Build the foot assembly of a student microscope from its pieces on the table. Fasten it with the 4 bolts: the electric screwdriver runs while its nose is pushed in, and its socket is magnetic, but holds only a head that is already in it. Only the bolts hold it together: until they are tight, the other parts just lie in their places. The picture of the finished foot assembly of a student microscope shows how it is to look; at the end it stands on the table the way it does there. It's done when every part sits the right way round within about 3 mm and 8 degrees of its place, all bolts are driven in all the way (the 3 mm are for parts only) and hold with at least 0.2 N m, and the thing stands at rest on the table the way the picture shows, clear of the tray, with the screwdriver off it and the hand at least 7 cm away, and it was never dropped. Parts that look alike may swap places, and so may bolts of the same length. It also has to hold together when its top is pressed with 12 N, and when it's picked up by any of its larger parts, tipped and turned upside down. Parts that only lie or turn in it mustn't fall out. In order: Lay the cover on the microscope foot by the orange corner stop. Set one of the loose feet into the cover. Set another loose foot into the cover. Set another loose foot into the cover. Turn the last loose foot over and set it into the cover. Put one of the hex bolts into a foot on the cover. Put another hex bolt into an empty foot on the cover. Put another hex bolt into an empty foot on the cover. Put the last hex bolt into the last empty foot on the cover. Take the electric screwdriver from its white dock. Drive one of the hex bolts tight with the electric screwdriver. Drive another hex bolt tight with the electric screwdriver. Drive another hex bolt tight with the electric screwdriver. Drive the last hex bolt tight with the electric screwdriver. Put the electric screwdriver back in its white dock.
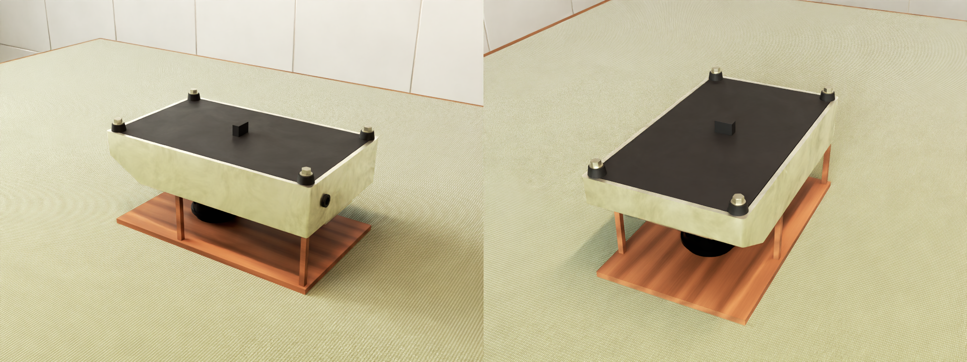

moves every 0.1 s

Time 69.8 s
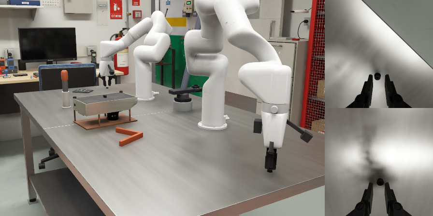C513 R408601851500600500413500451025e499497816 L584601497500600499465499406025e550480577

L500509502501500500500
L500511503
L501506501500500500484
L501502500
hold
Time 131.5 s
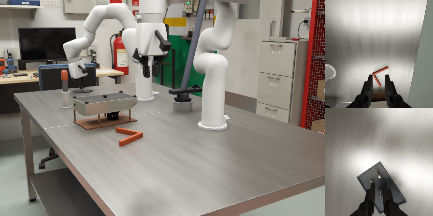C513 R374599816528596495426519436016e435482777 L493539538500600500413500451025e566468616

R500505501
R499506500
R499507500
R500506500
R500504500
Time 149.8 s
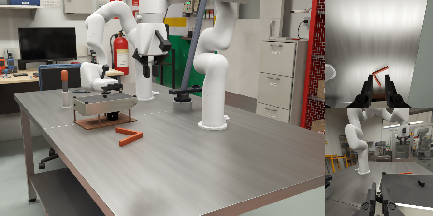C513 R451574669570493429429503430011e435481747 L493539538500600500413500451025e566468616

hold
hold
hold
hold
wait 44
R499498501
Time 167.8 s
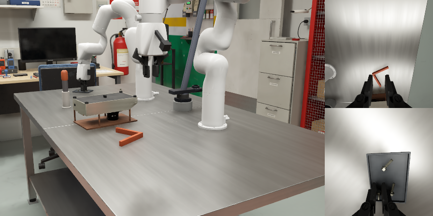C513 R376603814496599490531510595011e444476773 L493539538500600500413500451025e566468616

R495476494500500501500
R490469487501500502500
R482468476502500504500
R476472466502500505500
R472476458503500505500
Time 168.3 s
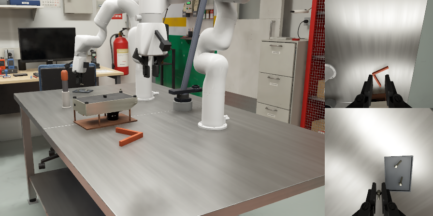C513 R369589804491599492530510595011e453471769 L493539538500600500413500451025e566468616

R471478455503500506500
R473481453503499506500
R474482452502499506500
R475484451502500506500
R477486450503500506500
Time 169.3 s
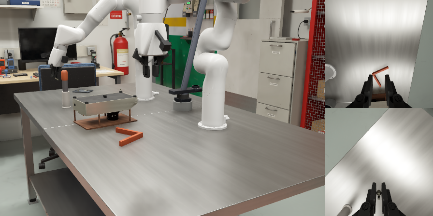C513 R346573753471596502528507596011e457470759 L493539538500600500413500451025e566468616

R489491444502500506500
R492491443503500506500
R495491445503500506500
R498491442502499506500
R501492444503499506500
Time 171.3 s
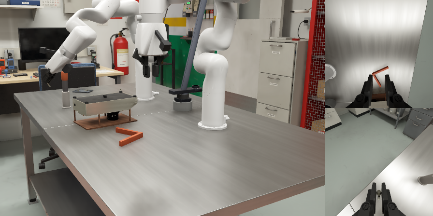C513 R374561644435574518526499597011e454481725 L493539538500600500413500451025e566468616

R540501460503500506500
R543501460503499506500
R544502462503499507500
R545502463503500507500
R546504465503500506500
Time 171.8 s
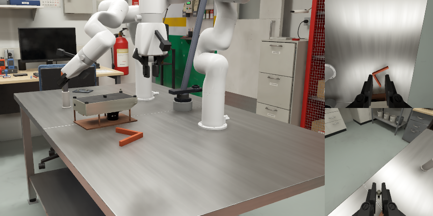C513 R396562624427565521525497597011e461490711 L493539538500600500413500451025e566468616

R545503468502500506500
R546505470503500506500
R546506473503500506500
R539508479503500505500
R527510486501500504500
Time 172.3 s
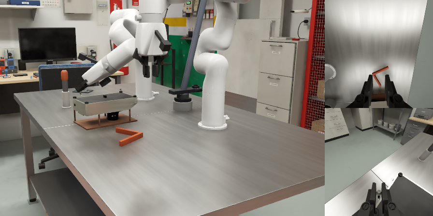C513 R419564609421557524526495597011e471504698 L493539538500600500413500451025e566468616

R516511492
R506510497500500501500
R502506499
R500503500
hold
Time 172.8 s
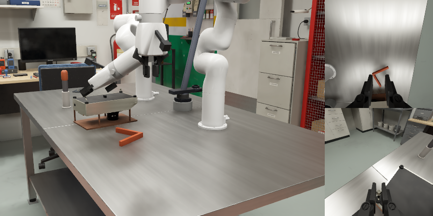C513 R423568607420555524526496597011e473508695 L494539538500600500413500451025e566468616

R500501500
hold
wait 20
R500501500
R501503500
R501504500499500501500
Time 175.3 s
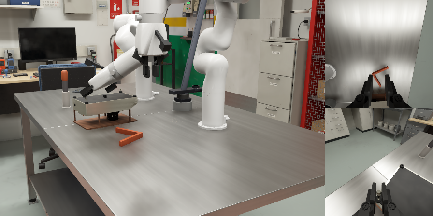C513 R423569607420555524526496597011e473508695 L493539538500600500413500451025e566468616

R501504500
R499502500500500500500
hold
hold
R499500500
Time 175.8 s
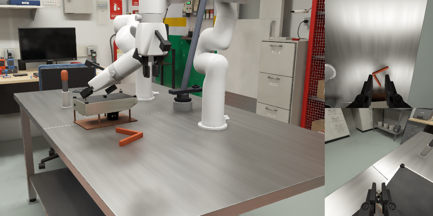C513 R423570607420555523526496597011e473508695 L493539538500600500413500451025e566468616

R499500500500500502500
R500500500501500505500
R503501500503500508500
R504501499504500512500
R503501499504500515500
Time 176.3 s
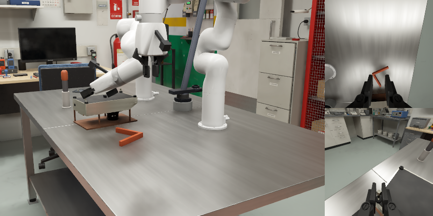C513 R424570607414543525526496596011e476512693 L493539538500600500413500451025e566468616

R505501499505500517500
R505501499505500518500
R506502498505500518500
R504501498504500514500
hold
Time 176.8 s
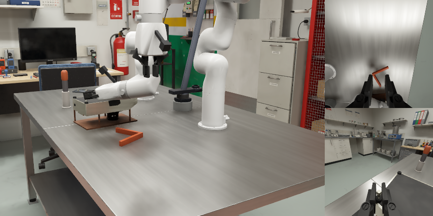C513 R426571606405517528528496596011e483527689 L493539538500600500413500451025e566468616

hold
hold
hold
R500501501e507500501
hold
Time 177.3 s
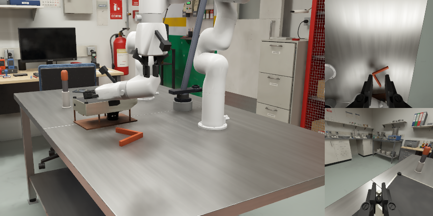C513 R426571607405516528528496596011e485528689 L493539538500600500413500451025e566468616

hold
hold
hold
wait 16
R501501500
R501501501
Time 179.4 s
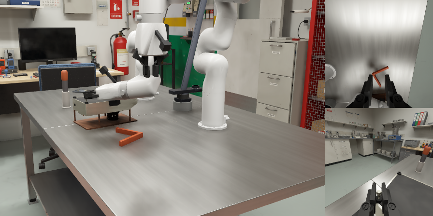C513 R426571606405517528528496596011e486528689 L493539538500600500413500451025e566468616

R501502501
R500502500
R500503500
hold
R500502500
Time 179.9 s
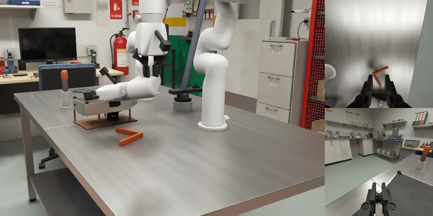C513 R426572607405517528528496596011e486528689 L493539538500600500413500451025e566468616

hold
hold
R500500500
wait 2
Re505500501
hold
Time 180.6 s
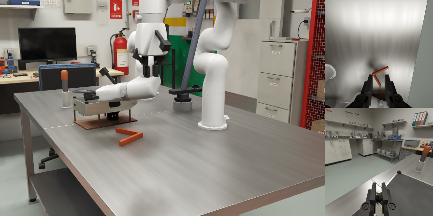C513 R426572607405516528528496596011e486528689 L493539538500600500413500451025e566468616

hold
hold
hold
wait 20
R500502500
R500503500
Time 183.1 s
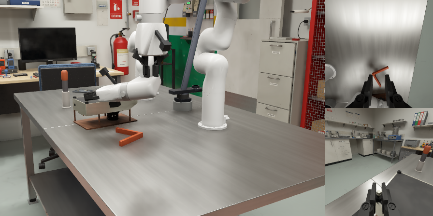C513 R426573607405517528528496596011e487528689 L493539538500600500413500451025e566468616

R500503500
R500501500
R500501500500500500514
R500501500500500500510
hold
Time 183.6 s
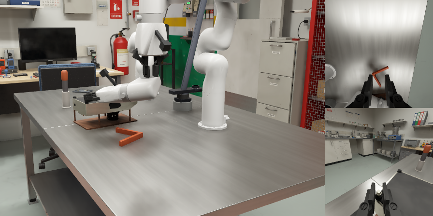C513 R426574607405516528528496596019e487529689 L493539538500600500413500451025e566468616

hold
hold
hold
hold
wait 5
Re505501501
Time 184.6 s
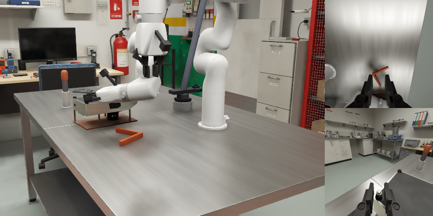C513 R426574607405517528528496596021e487529689 L493539538500600500413500451025e566468616

hold
hold
hold
hold
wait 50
R503497499
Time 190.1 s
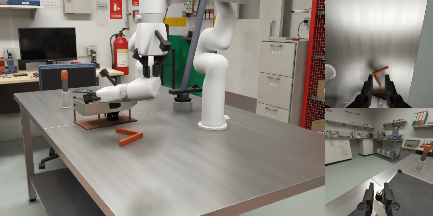C513 R427574607405516528528496596021e488529689 L493539538500600500413500451025e566468616

R507492498
R514484499
R517477504500501499500
R513475518499503499500
R504478534498504498500
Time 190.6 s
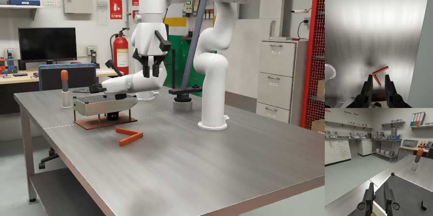C513 R432564611406518530530497595021e491522691 L493539538500600500413500451025e566468616

R496484547498505498500
R492487552498505498500
R489491555498506497500
R487492554498506497500
R485493555498506497500 L500500500
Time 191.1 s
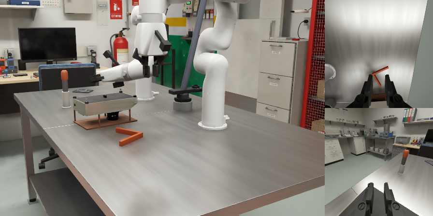C513 R427558638410523537537499593021e490495705 L493539538500600500413500451025e566468616

R485496553498506498500
R484495554498506498500
R483495554498506497500
R483497555498506497500
R483498555498506497500
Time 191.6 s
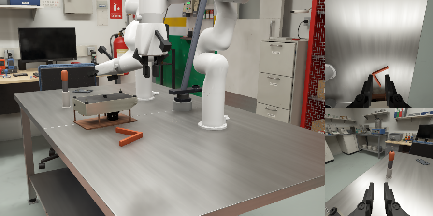C513 R419557666415528544546501589021e484479722 L494539538500600500413500451025e566468616

R484498553498505498500
R483498554498505498500
R483500554498505497500
R482500553498506497500
R482500553498506498500
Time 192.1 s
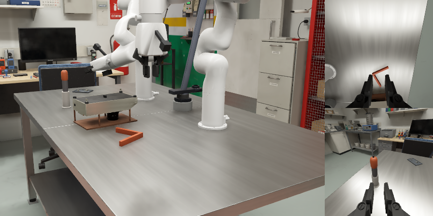C513 R410556694420533551554502584021e476470742 L494539538500600500413500451025e566468616

R483501552498505498500
R483501553498505498500
R483502554498505498500
R484503552498505498500
R482503554498506497500e490503547
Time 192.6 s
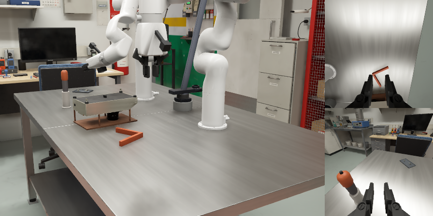C513 R401558721427538556562503579021e470468764 L494539538500600500413500451025e566468616

R482504552498505498500
R482505553498505498500
R483506552498505498500
R482506553498505498500e507513543
R482507551499504498500
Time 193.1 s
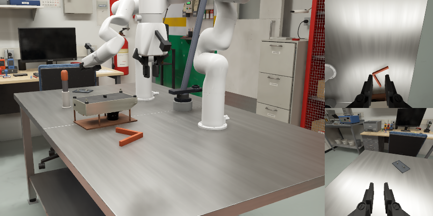C513 R392561748434544561569502573021e470472787 L494539538500600500413500451025e566468616

R482508551498505498500
R482509551498505498500e517514529
R482510552498505498500
R481512552498504498500
R481512550498504499500e515506509
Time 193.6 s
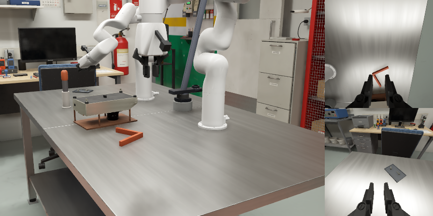C513 R382566775441548565575502566021e479478800 L494539538500600500413500451025e566468616

R481514552498505499500
R481515552498505499500e504500500
R482517549498504498500
R482519549498504498500e489496495
R482523547498504498500
